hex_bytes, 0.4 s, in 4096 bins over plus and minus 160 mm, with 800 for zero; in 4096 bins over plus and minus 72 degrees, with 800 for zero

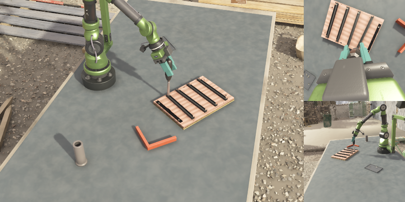R 68 1029 1370, 45 88 -16, -36 1 -93, 34. Camera 1203, -1 66 75, 100 2 0

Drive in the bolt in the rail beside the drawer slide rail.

80A81F809800800800FFF
